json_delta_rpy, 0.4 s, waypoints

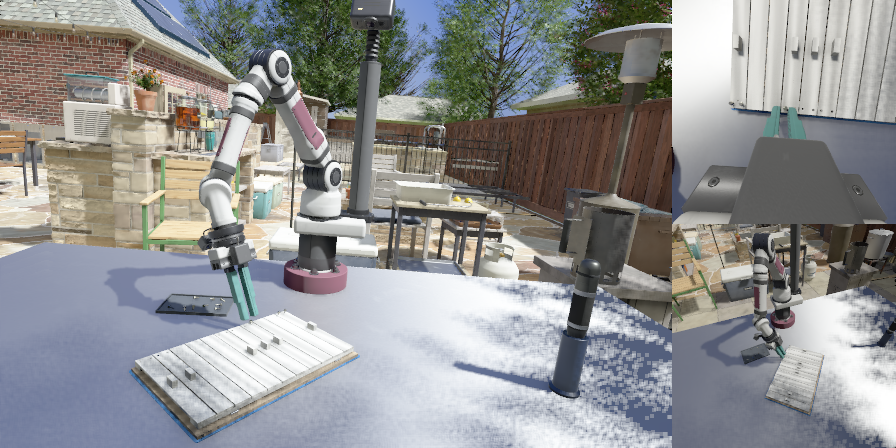R 304 -111 41, 13 32 -94, 74 -66 -12, 11. Camera 1064 57 396, -98 -1 -21, -3 100 7

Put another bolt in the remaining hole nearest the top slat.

{"arm": {"position": {"x": -9.7, "y": -10.3, "z": 20.0}, "rotation": {"roll": -1.8, "pitch": 7.0, "yaw": -5.3}}}
